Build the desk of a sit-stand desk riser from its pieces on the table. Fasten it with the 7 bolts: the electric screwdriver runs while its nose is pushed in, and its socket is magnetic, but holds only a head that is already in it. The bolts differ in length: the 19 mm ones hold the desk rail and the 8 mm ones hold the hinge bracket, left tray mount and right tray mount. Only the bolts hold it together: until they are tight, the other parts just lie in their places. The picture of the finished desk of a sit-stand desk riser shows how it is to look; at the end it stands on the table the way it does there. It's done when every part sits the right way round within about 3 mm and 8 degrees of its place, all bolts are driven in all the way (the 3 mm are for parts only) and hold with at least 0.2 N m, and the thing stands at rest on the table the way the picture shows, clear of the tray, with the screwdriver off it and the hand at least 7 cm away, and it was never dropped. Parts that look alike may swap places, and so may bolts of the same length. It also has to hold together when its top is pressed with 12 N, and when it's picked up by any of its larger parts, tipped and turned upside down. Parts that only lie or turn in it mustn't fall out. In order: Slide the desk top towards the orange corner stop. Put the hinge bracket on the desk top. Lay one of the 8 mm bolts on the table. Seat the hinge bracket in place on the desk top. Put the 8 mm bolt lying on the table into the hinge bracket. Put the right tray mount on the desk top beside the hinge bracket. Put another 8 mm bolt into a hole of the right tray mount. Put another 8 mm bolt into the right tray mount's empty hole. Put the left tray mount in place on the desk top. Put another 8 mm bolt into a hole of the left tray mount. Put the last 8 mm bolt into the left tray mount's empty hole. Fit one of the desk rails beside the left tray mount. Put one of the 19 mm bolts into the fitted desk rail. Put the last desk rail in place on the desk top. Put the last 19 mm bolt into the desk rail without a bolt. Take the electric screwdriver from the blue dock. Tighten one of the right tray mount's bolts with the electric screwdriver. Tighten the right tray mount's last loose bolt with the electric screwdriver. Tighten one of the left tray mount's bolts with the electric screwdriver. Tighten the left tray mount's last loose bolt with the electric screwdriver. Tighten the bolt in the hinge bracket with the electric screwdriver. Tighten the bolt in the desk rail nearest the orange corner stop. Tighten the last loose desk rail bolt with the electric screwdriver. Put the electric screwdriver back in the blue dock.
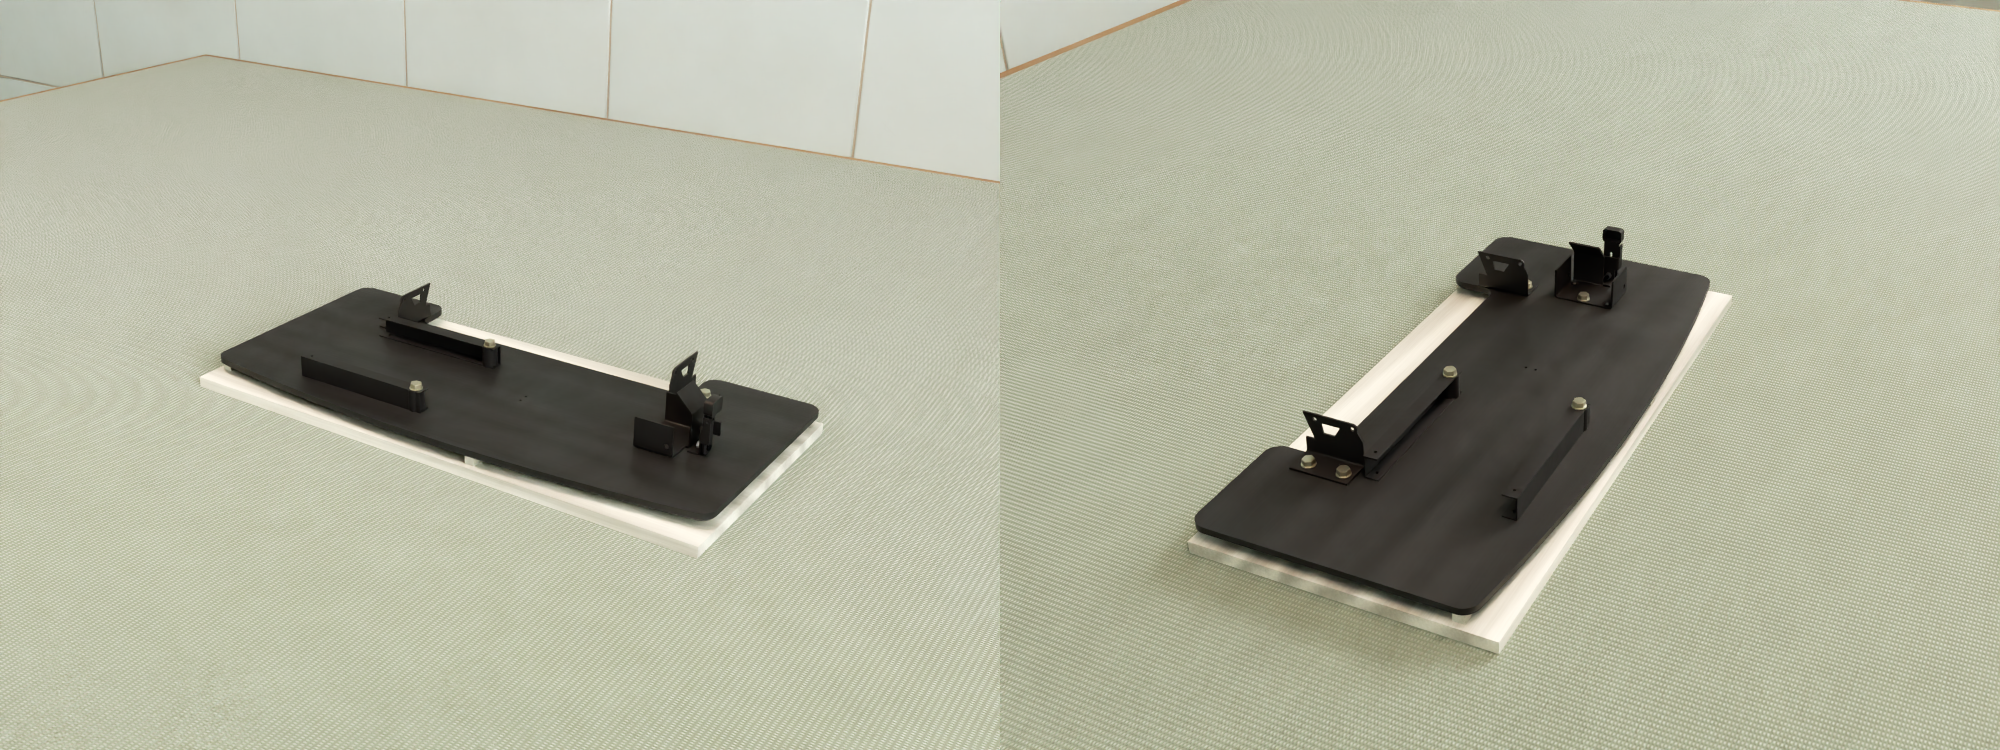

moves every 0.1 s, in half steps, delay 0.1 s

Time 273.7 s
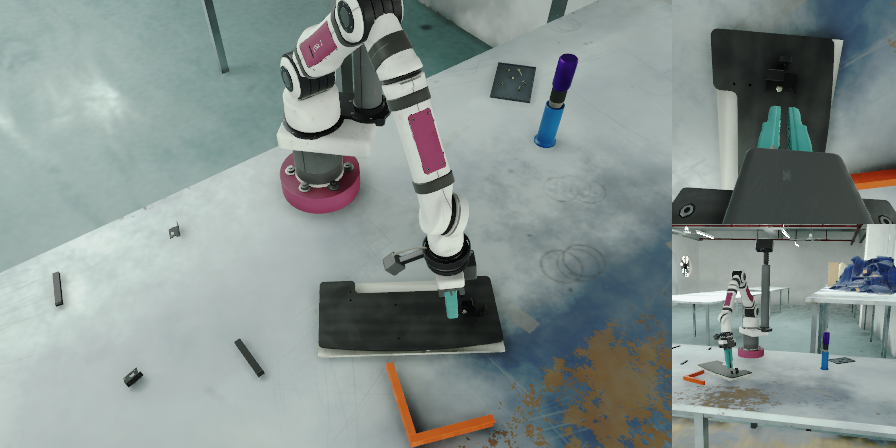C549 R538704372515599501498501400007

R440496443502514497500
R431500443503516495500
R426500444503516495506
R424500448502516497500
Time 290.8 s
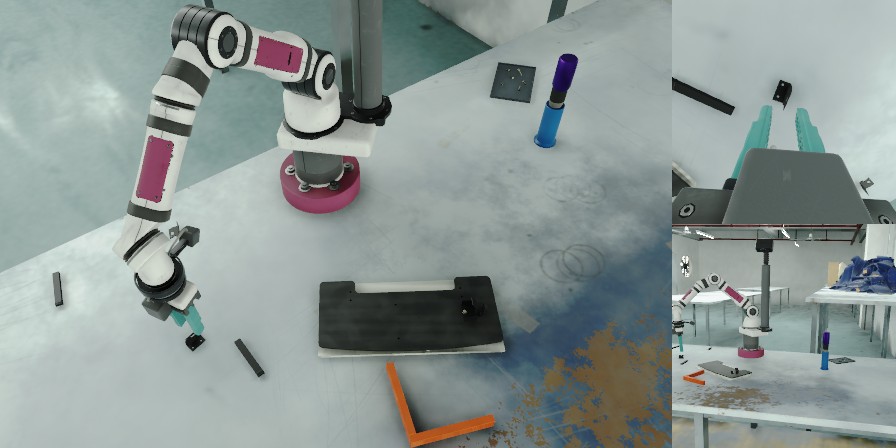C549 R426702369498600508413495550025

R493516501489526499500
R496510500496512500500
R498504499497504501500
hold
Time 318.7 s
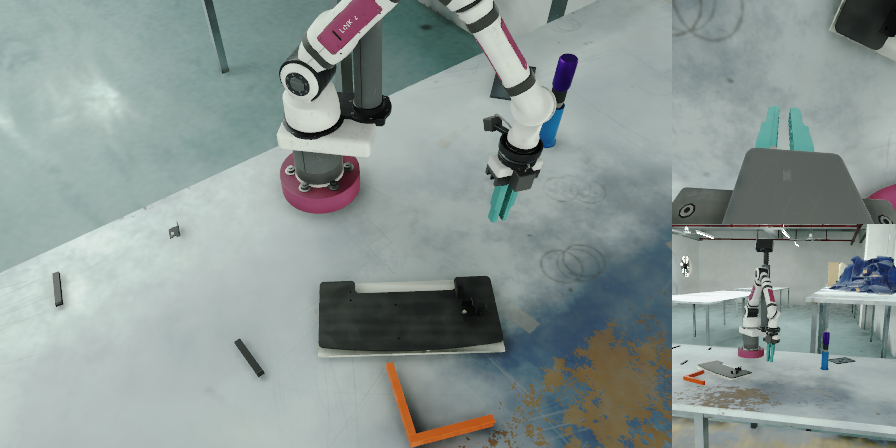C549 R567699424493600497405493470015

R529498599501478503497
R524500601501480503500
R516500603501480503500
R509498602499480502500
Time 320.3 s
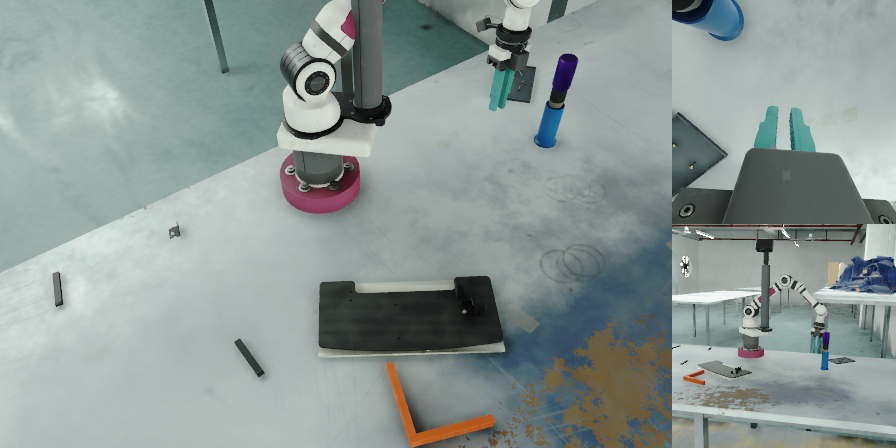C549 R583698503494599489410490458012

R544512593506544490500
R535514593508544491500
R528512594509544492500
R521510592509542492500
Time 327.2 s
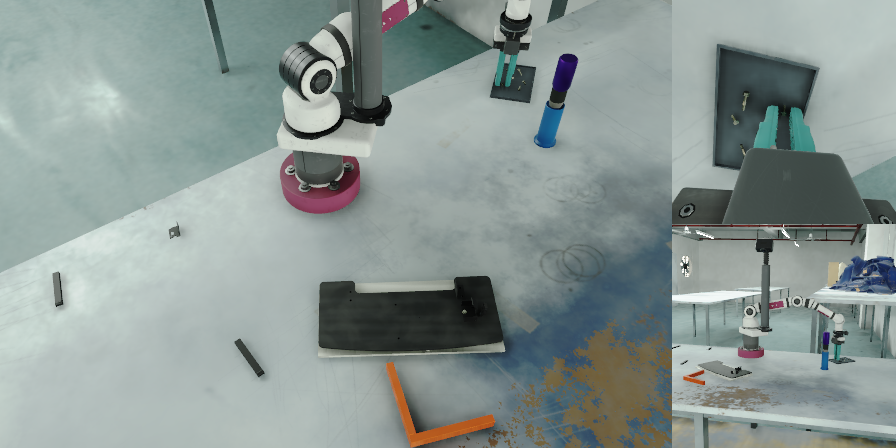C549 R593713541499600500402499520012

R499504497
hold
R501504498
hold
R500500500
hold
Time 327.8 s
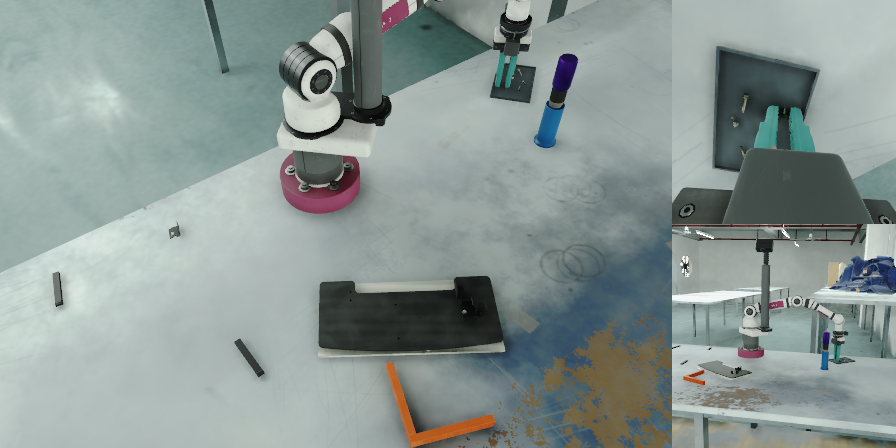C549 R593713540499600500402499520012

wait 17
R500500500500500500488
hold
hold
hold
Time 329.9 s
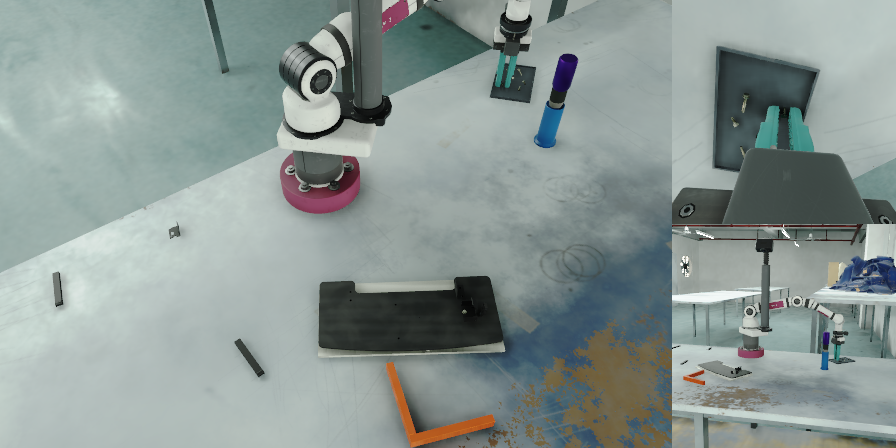C549 R593713540499600500402499520006

hold
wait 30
R500490500500492500500
R499480497500482500500
R497480494500454500500
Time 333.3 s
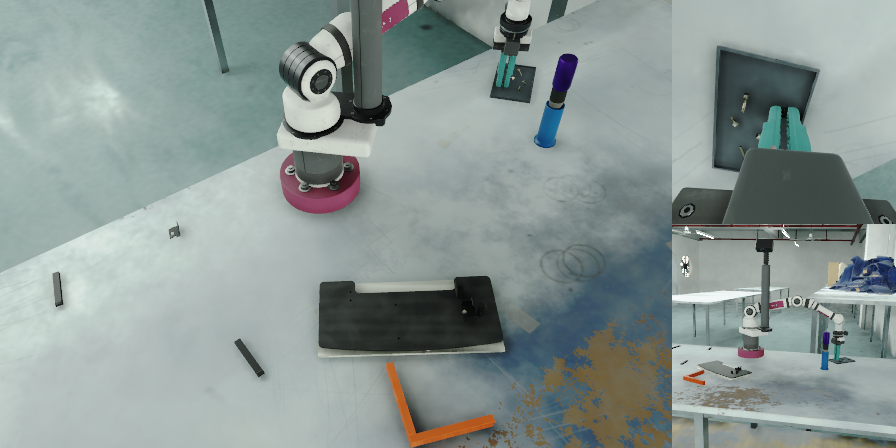C549 R593713540499600500402499518006

R492488489500424500500
R495494493500412500500
R497498494498416499500
R499500497498420499500
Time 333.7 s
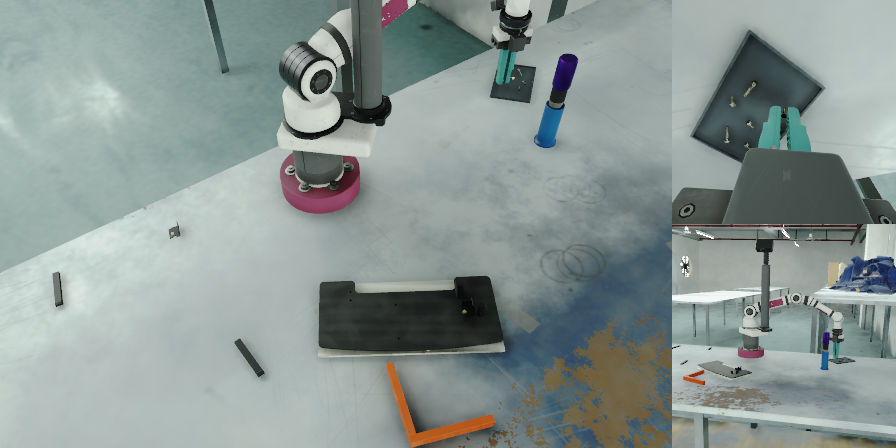C549 R593710539500600501404500472006

R501500498500422500500
R503500499499424502500
R503500499500424500500
R500502500500424500500
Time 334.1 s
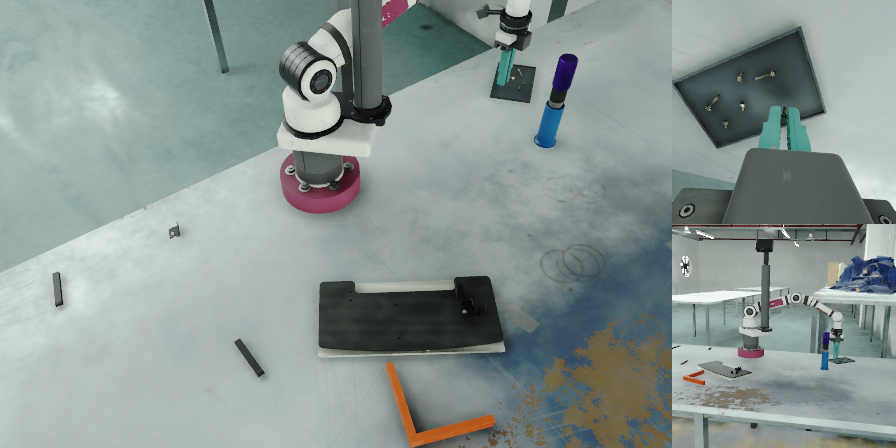C549 R593710538500600500434501425006

R501500498500422500500
R501500498500424500500
R501500498500424500500
R501500498500424500500
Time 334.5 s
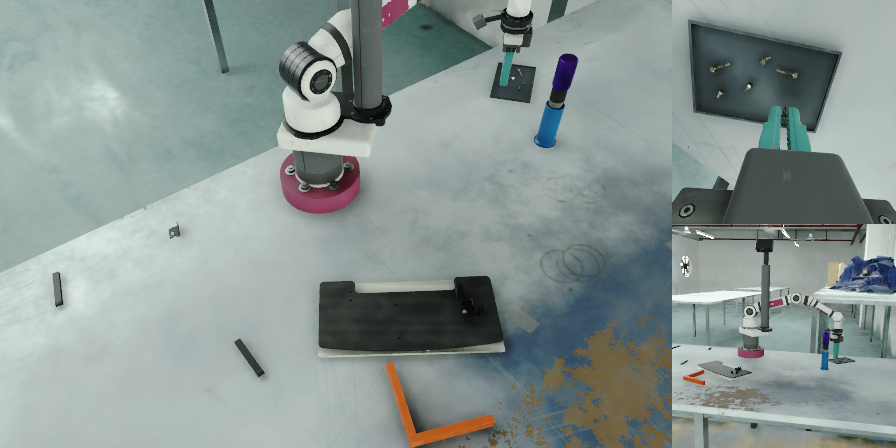C549 R594710538500600501490501400006

R501500498500422500500
R501502498500422500500
R501502498500424500500
R501502498500424500500
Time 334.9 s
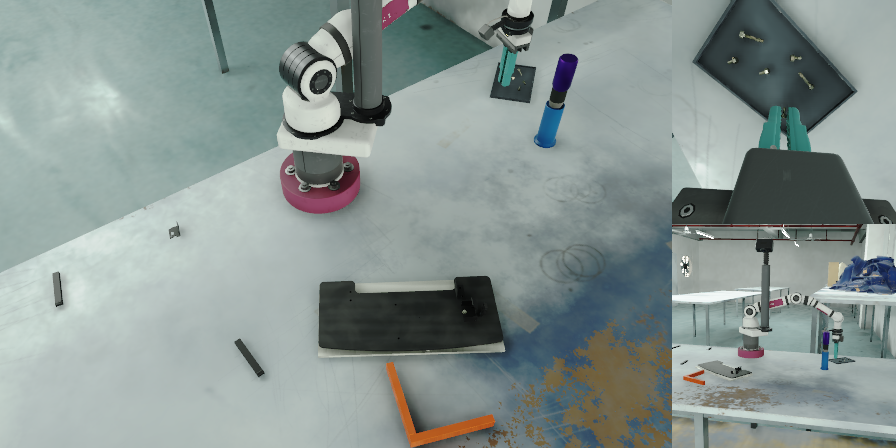C549 R595710538500600501545501411006

R500502500498424499500
R500500500498430499500
R500500500500438500500
R501504498500452500500
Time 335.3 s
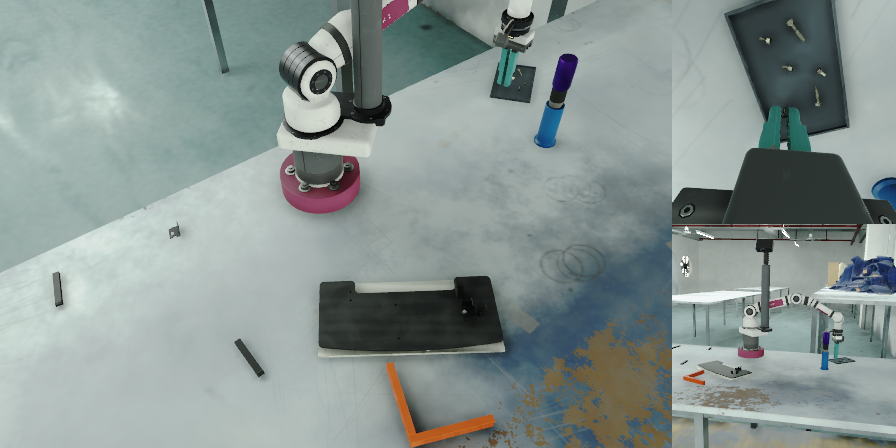C549 R595710538500600501580501440006

R501508498500468500500
R498510499500482500500
R498512499
R500510500
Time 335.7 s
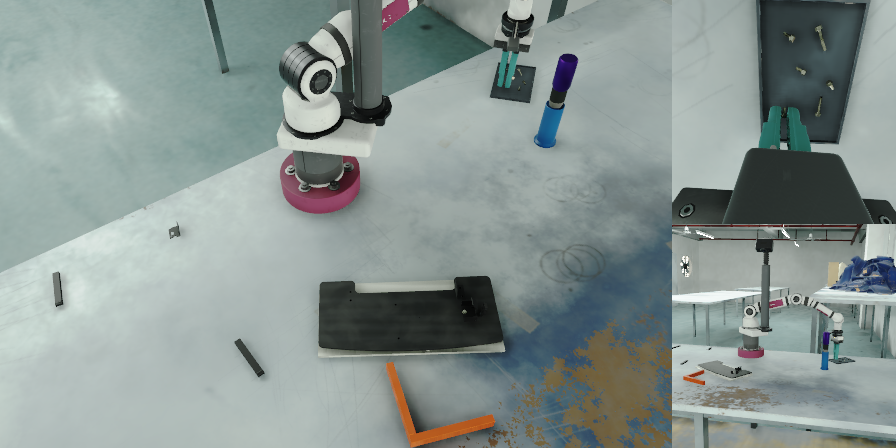C549 R595711538500600501593501463006

R502508501
hold
R500500500501500498514
R500500500500500500507
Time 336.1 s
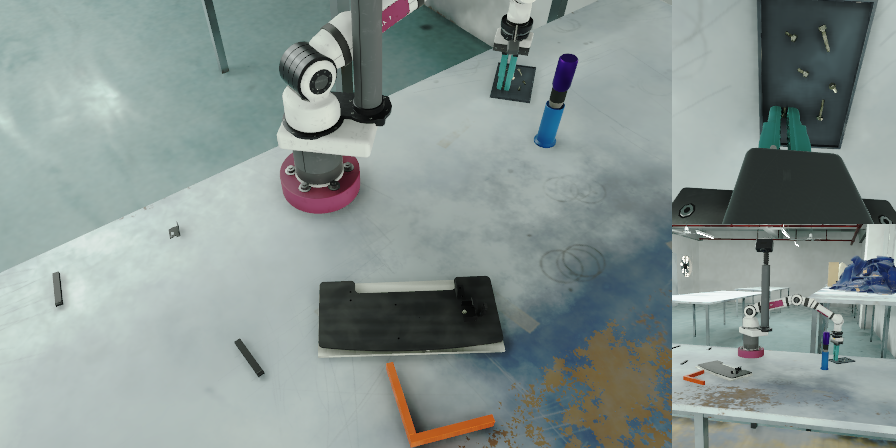C549 R595713538500600501593501464006

R500500500
hold
hold
hold
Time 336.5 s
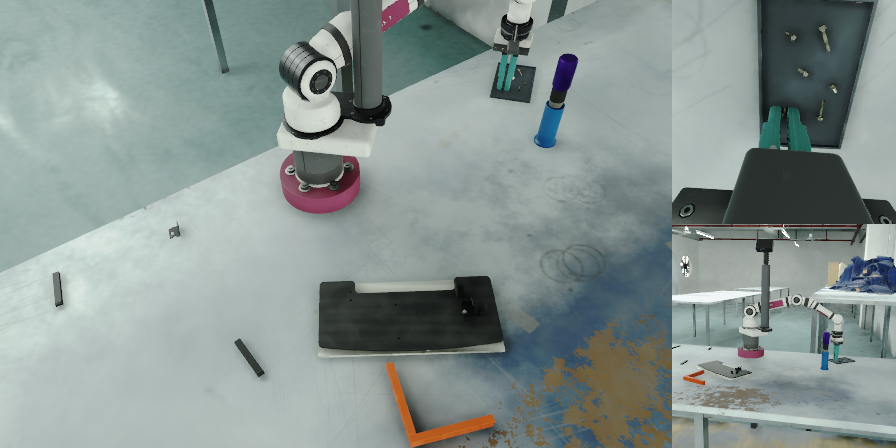C549 R595713538500600501593501464006

hold
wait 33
R497488501502502501500
R493472501503506504500
R479466497506518510500
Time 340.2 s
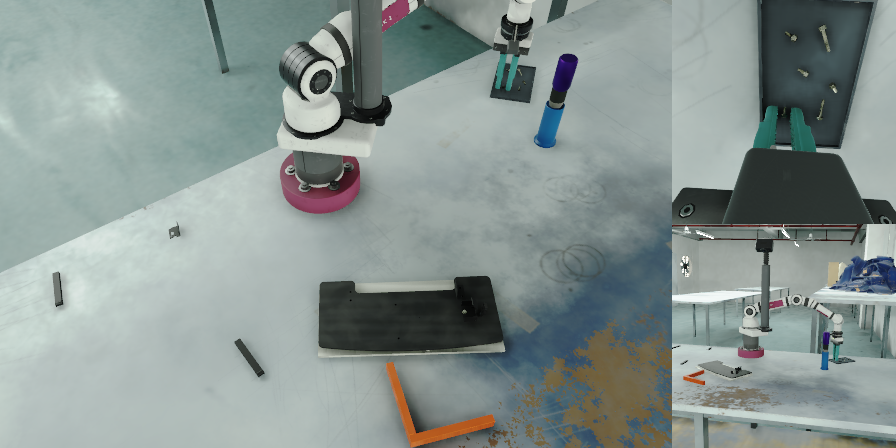C549 R595712538499600501593501463013

R462474495510532519500
R444478494514546528500
R432480494516558537500
R427476500515566543500
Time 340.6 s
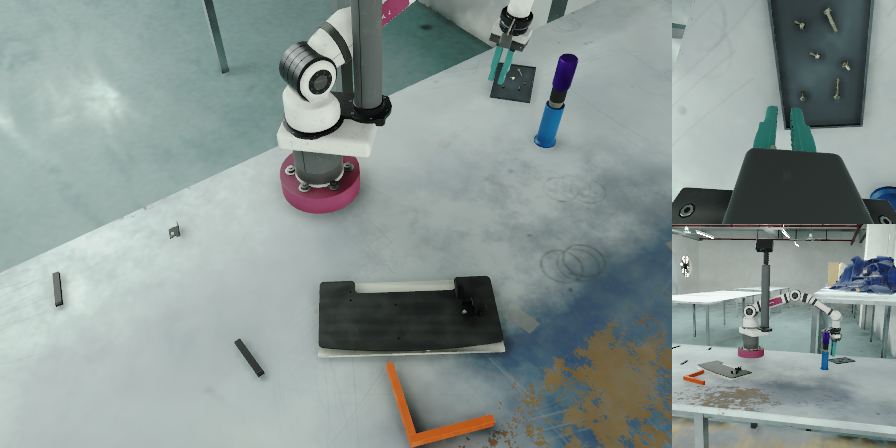C549 R588707537489599509582515445013

R428474505514570545500
R435474509513572546500
R441474511512572548500
R450472511511572550500
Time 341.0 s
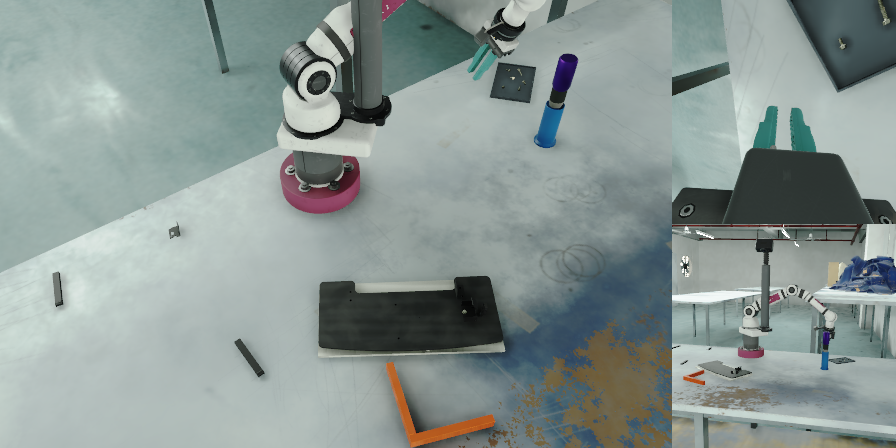C549 R572701538468589533532543415013

R456472512511572550500
R464472512510572552500
R472472509508572551500
R483472506508572551500
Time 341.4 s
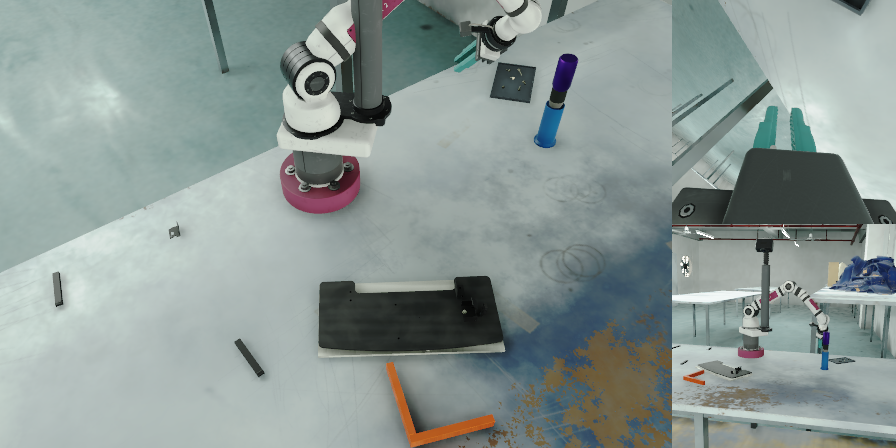C549 R564696540463575554478550416013

R493474505508570551500
R508480509511568550500
R529488514514566545500
R550500512518566538500
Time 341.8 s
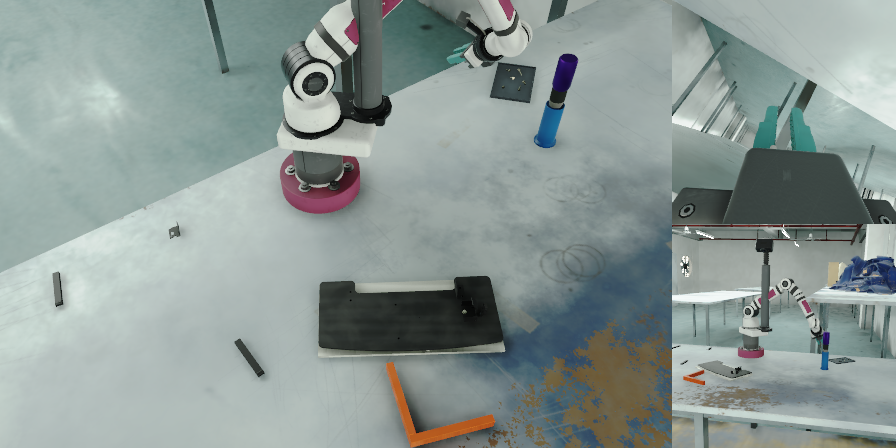C549 R563691541475557578421534449013

R569512511519564531500
R581524502518564529500
R590532491518566526500
R587538480514564524500
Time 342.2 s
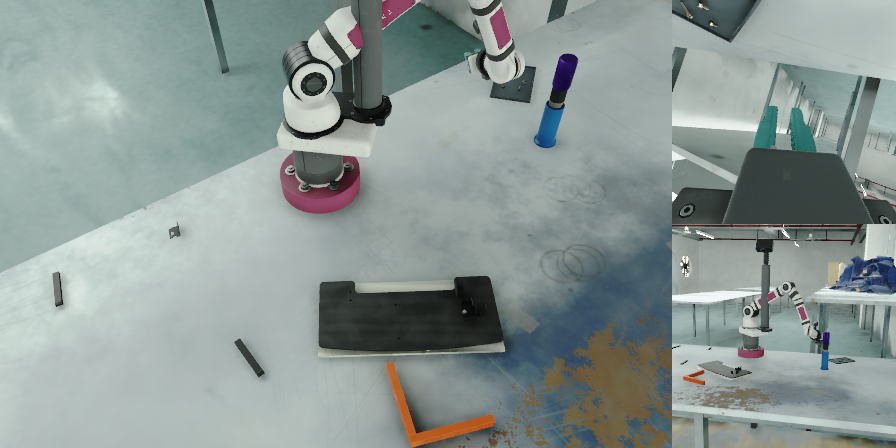C549 R577694543502543590401516495013

R578542471512560520500
R561548470507548516500
R542554475504532509500
R522546485501518503500
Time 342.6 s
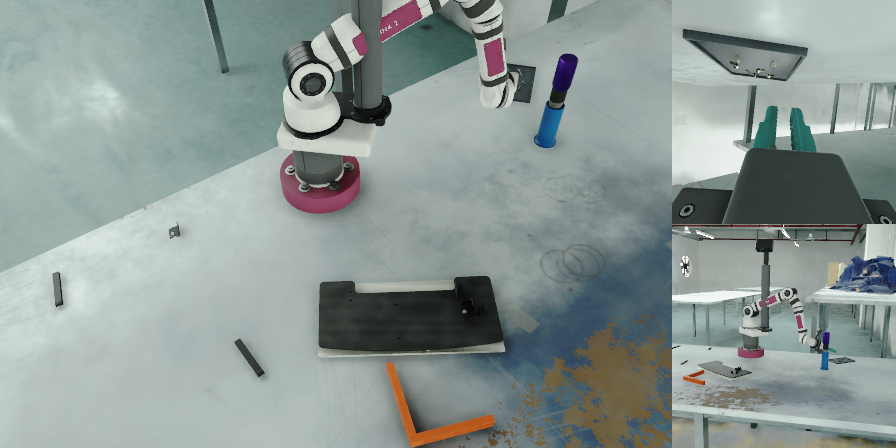C549 R590702538528538588405502530013

R508532493
R501518498
R502508501
hold
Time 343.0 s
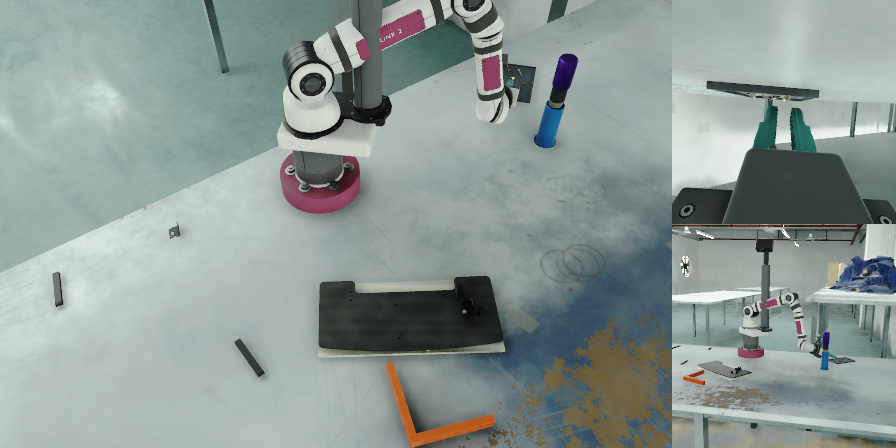C549 R593709536534538586407500537013

hold
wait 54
R499502502
R498504503
R497506505500498500500
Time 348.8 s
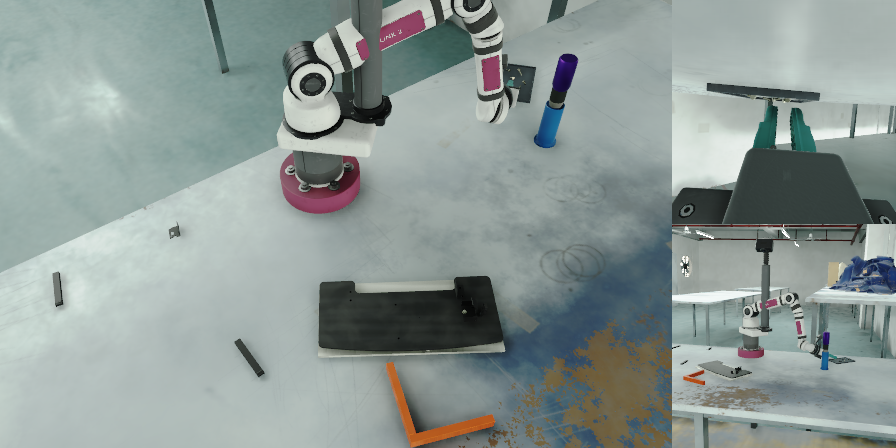C549 R593709537534539586407500537013

R499508506
R502508505
R503506504
R501504503
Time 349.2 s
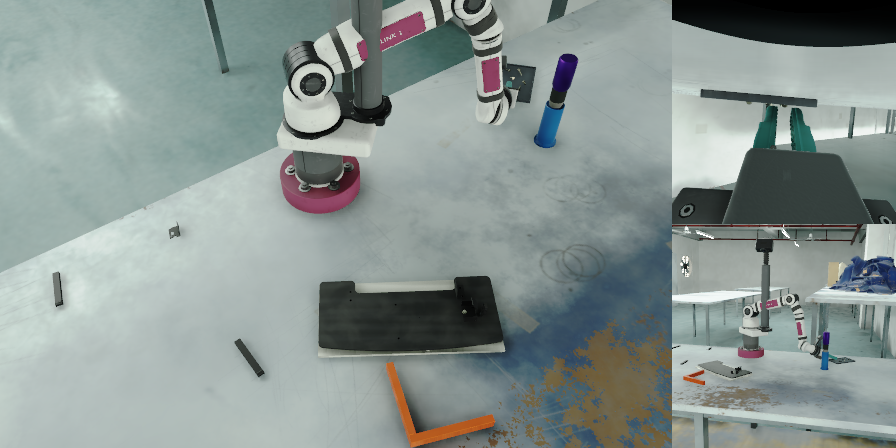C549 R593711538534539586407500536013

hold
R501502503
R501502503
R501504503
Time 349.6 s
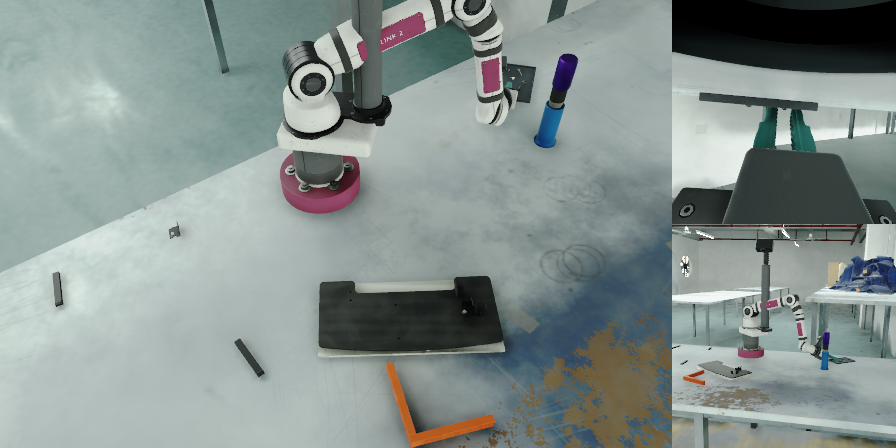C549 R593711538534539586407500536013

hold
R500502500
R500502500
R499502502
R499504502
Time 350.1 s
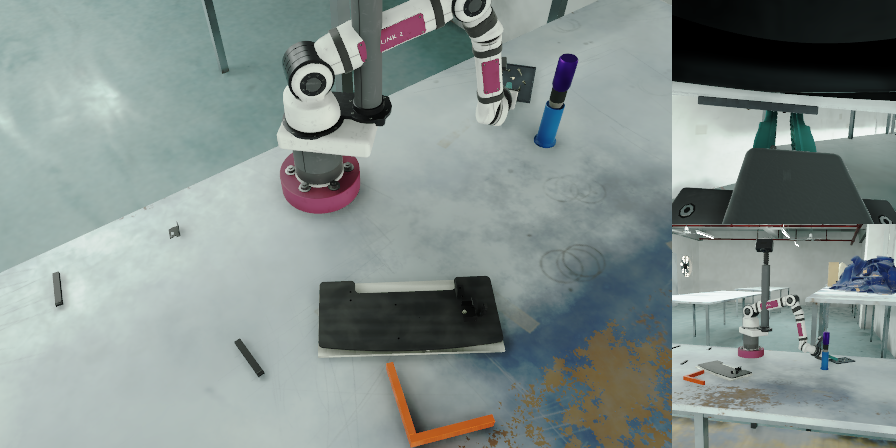C549 R594712539534538586407500536013

R501504503
R500500500
R498500499
hold
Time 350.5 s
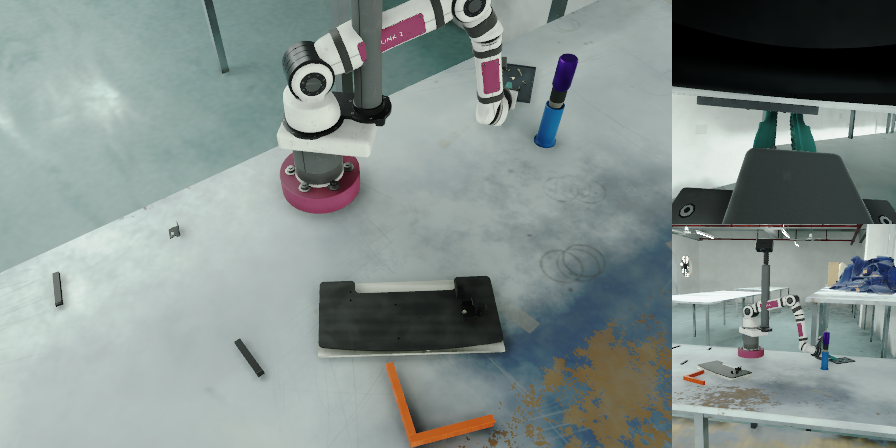C549 R594712539534538586407500536013

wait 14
R500500500500500500487
R498502499
hold
hold
R500502500499500502500
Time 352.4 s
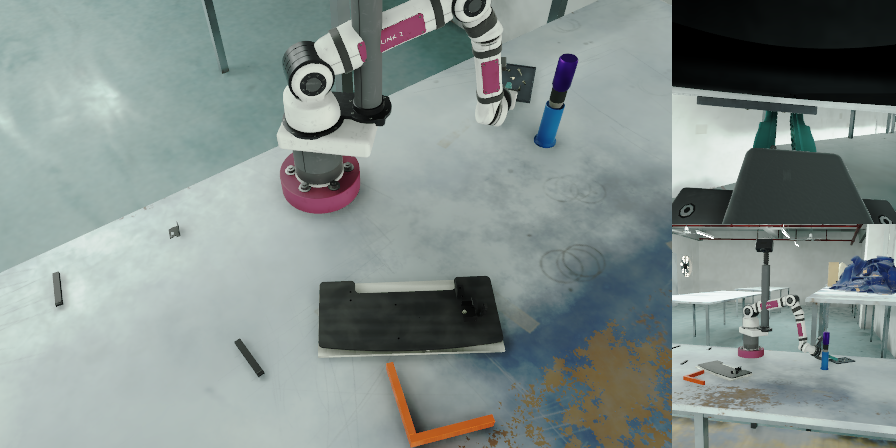C549 R593712539534538586407500536010

hold
hold
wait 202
R500498500
R500488500
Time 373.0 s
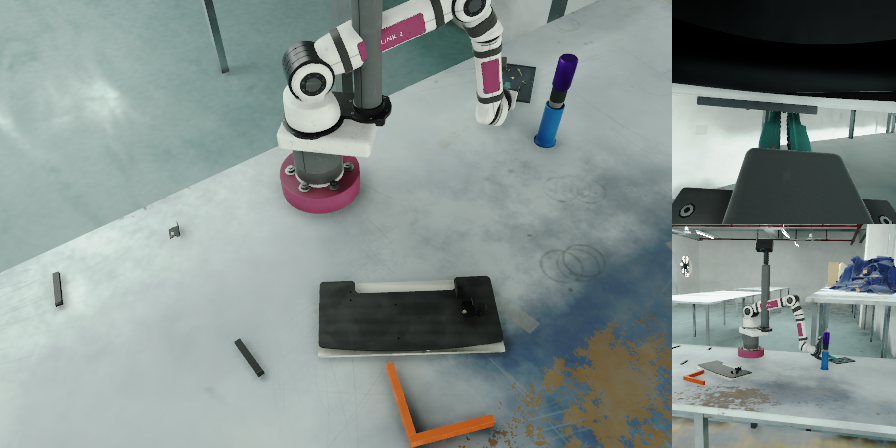C549 R593712539534538586407500536006

R498474499
R495460493500498504500
R490456481500496509500
R482466462497496517500
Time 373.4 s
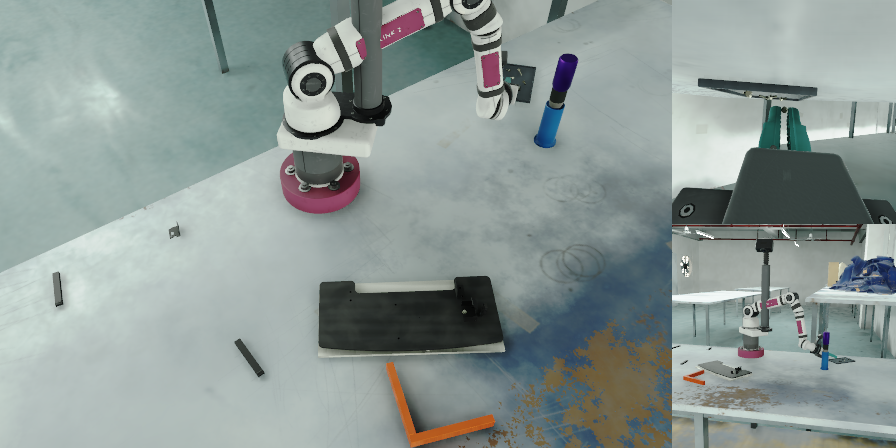C549 R593706537532540586407498536006

R472480448496496523500
R460488432494494531500
R453490421490494534500
R451492415488496534500
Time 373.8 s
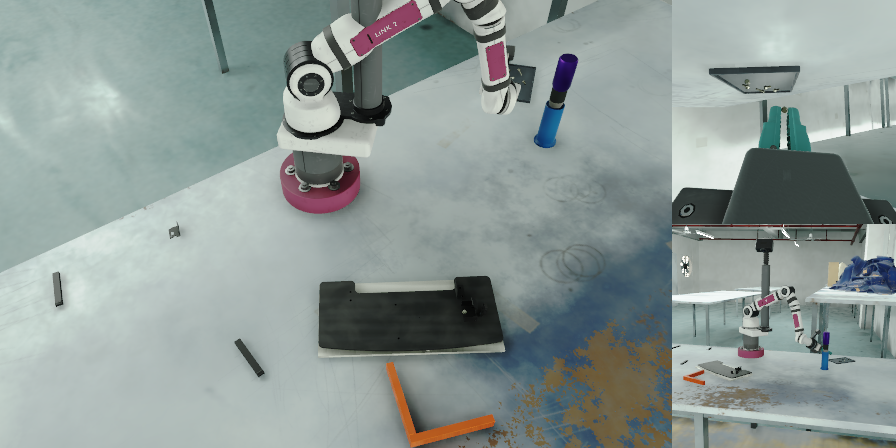C549 R586701525523547585407483534006

R454496414486498533500
R460498416487498532500
R466500417484500528500
R478500421485502523500
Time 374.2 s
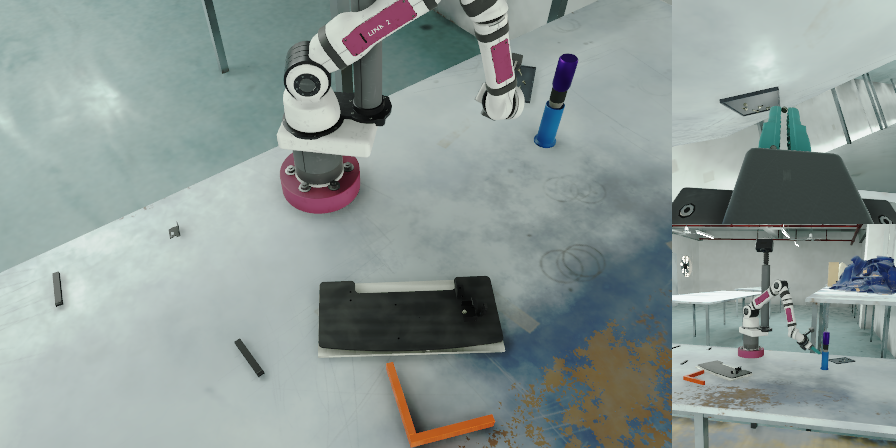C549 R577700508510558581413466536006

R487500421485502519500
R491500422484504516500
R492500420482506515500
R491502419482506515500
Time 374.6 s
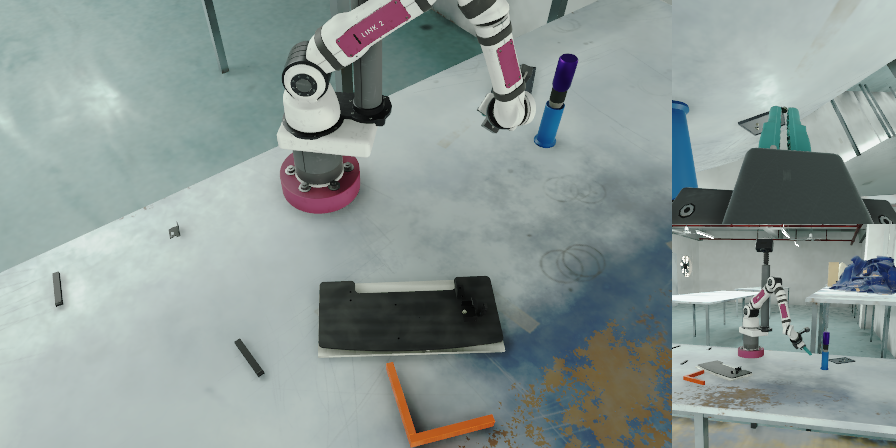C549 R574700494505566575418460541006

R489504418480506514500
R486504414480508516500
R486502412478508515500
R487502410479510513500
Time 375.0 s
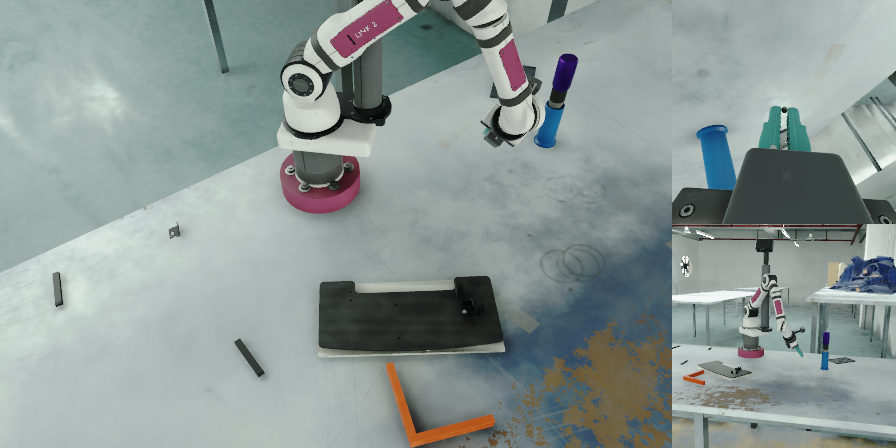C549 R572700477501575566425457550006

R485500409477510512500
R484504406476512514500
R483506403476512514500
R481504400476514514500
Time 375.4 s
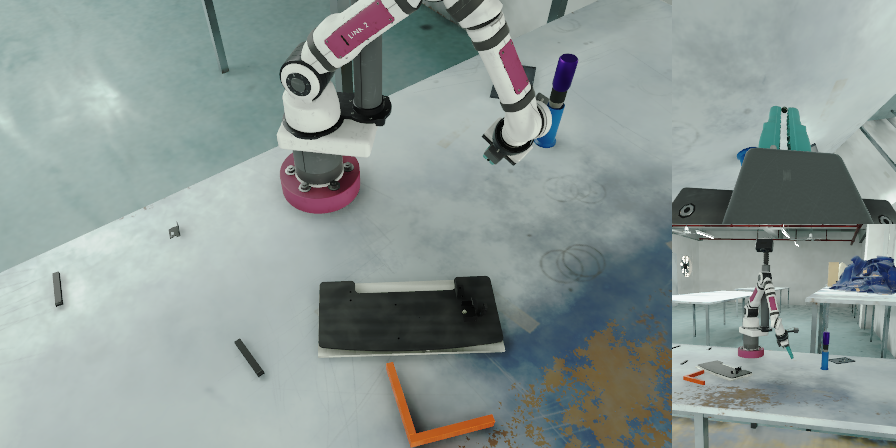C549 R568700459499584554433459562006

R476502399474514513500
R475504398474514510500
R474504396474514510500
R472504395474516510500
